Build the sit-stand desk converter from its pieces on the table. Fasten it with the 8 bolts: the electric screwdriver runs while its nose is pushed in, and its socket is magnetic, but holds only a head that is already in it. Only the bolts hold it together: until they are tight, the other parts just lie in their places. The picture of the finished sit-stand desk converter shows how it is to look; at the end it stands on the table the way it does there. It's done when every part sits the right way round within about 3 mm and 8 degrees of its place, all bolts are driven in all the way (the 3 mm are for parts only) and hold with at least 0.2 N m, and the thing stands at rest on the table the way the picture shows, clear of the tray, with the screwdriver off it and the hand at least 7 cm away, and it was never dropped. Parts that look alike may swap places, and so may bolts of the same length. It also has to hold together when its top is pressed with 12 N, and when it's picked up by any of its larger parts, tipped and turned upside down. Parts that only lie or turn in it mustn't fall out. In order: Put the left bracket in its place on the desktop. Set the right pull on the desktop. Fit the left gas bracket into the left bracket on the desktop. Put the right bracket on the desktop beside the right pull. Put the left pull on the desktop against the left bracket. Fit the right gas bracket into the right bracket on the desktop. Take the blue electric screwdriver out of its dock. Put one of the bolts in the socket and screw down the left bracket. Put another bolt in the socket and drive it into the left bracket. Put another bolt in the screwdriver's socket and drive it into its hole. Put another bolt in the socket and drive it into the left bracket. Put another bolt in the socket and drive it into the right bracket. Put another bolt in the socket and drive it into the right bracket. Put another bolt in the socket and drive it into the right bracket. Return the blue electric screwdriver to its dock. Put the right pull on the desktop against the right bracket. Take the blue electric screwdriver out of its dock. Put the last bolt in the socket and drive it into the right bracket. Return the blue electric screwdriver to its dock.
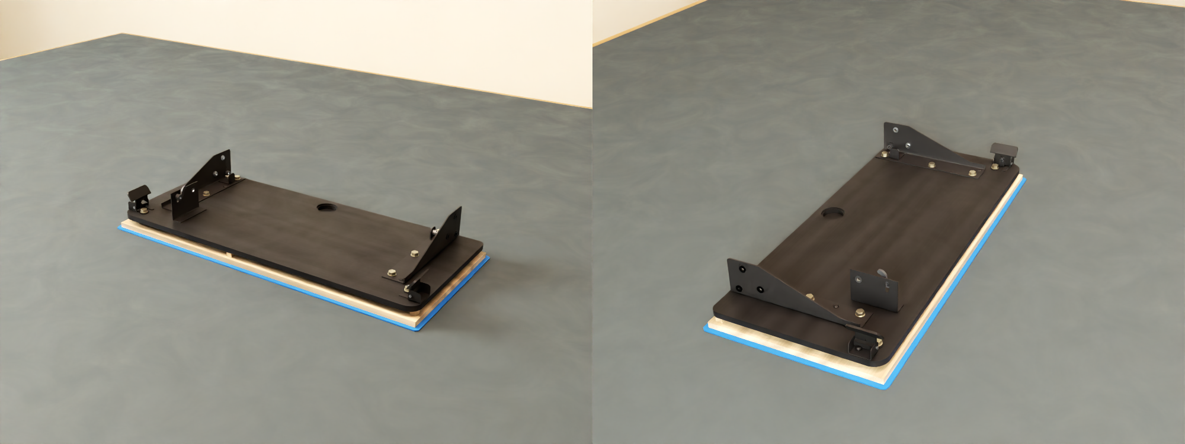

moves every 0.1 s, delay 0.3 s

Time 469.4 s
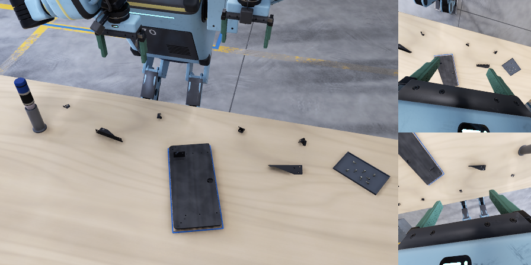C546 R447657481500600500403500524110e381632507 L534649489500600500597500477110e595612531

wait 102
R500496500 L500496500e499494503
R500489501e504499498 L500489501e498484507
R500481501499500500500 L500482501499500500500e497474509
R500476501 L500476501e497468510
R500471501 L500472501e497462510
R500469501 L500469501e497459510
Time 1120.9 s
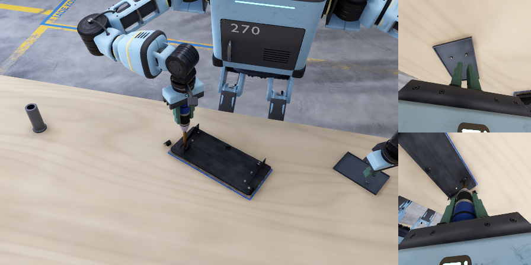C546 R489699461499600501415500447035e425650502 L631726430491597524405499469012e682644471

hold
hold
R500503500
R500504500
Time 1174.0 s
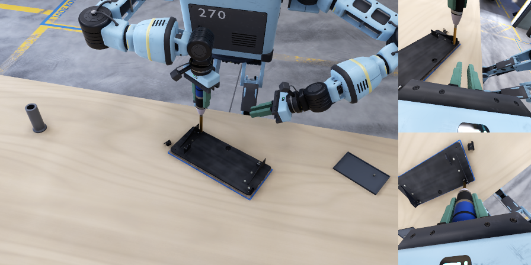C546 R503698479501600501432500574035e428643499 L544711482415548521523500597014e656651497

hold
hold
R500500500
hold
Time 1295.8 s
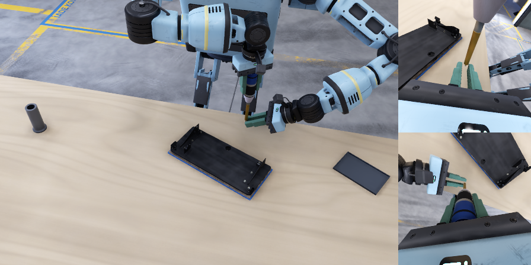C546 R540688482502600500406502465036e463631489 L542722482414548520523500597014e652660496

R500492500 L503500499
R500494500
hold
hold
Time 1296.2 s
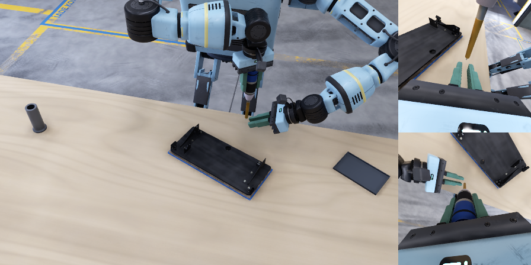C546 R540685482502600500406502465036e463630489 L544722482414548520523500597014e653659498

hold
hold
hold
hold
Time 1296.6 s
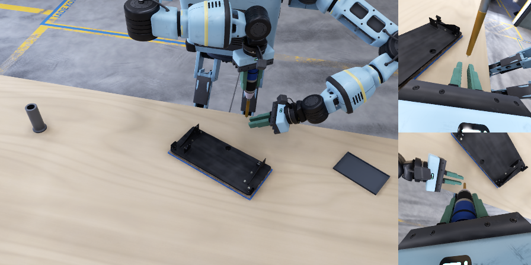C546 R540684482502600500406502465036e463629489 L545722482414548520523500597014e653659498

hold
hold
hold
hold
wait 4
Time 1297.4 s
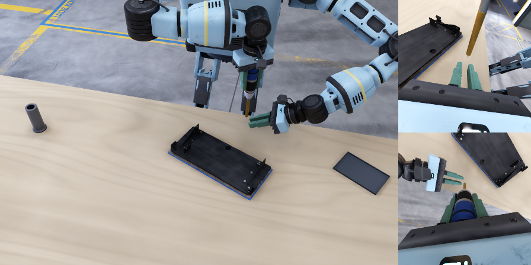C546 R540684482502600500406502465036e463629489 L545722482414548520523500597014e653659498

hold
hold
hold
hold
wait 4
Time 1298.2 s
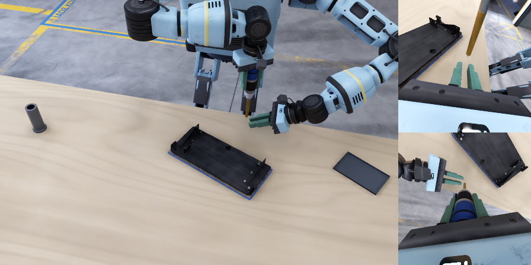C546 R540684482502600500406502465036e463629489 L545722482414548520523500597014e653659498

hold
L500500500500500500526
R497499499 L502498501
R493499498 L505496502
R487499495 L511492504
R480500492 L517488507
R472500489 L523483509
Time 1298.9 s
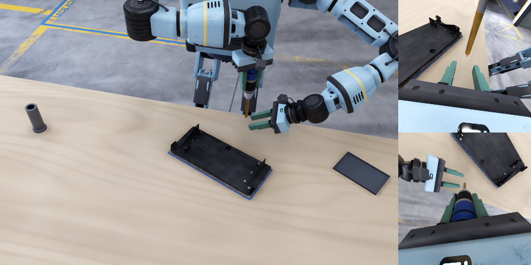C546 R540684482502600500406502465036e462629489 L545722482414548520523500597040e653659498

R464500486500500501500 L527479511
R460500484 L527479511
R459501483 L524482510
R459501483 L518487508
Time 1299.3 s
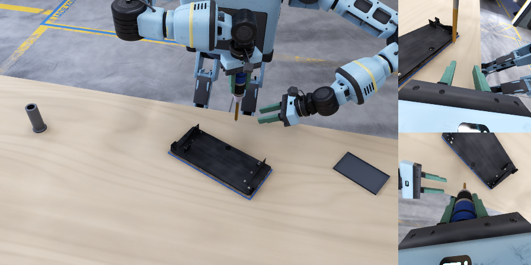C546 R529684478502600500406502465036e454630490 L554716485414548520523500597040e659653503

R459501484499500501500 L511492505
R459501484 L505496503
R458501483
R459502483 L500500500
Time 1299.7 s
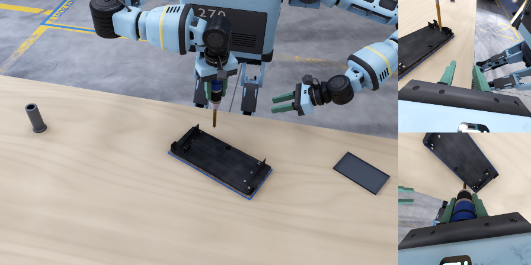C546 R511685470501600500406501465036e439630493 L563709489414548520523500597040e666643512

R461503485
R467506488
R474509490
R482511493
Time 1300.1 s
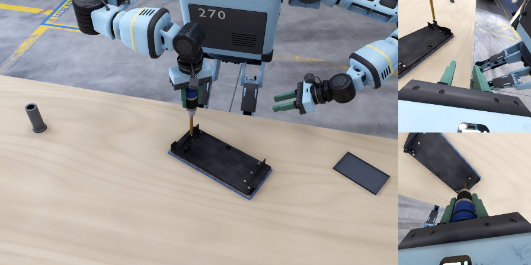C546 R493686463500600499406500465036e426631499 L564708489414548520523500597040e666641513

R490512496
R496510498
R499507500
R500504500
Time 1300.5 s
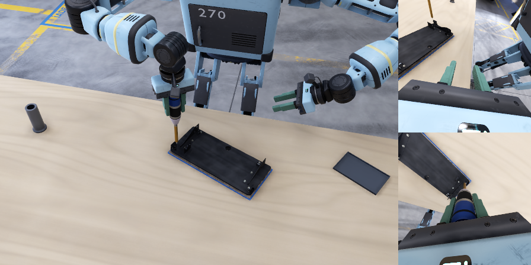C546 R482691459500600499406500465036e419633504 L564708489414548520523500597040e666642513

hold
hold
hold
hold
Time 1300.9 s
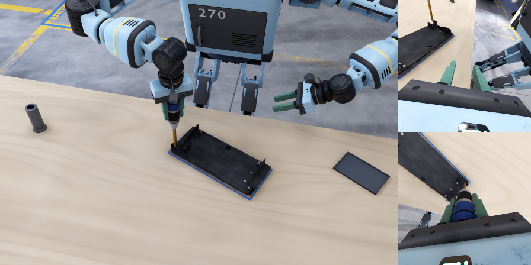C546 R482694459500600499406500465036e418635504 L564708489414548520523500597040e666642513

hold
hold
hold
hold
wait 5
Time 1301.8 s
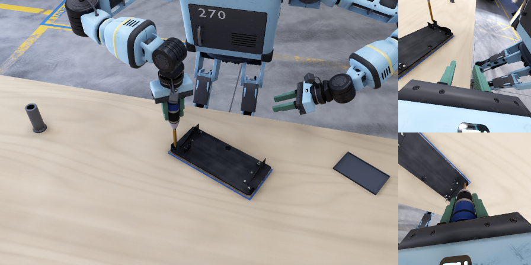C546 R482694459500600499406500465036e419635504 L564708489414548520523500597040e666642513

hold
hold
hold
hold
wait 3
